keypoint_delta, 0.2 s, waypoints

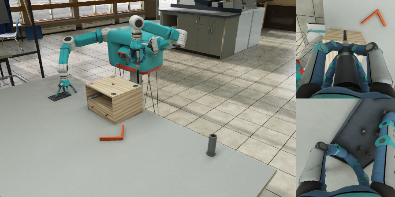R -639 820 1809, -1 100 0, -63 0 78, 0, tips 0 -5 110, 82 0 119, 0 6 110, -78 0 121. L -59 424 1386, 1 100 1, 12 1 -99, 22, tips 0 16 122, 17 0 123, 0 -20 122, -19 0 123. Base. Camera 1588, 0 43 90, 100 0 0

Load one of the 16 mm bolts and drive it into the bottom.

R500504500504501498498501505t500498500i501500500m500502500r500500501 L499499500498500514502501485t500474482i464505472m498531479r538505469 B500500500
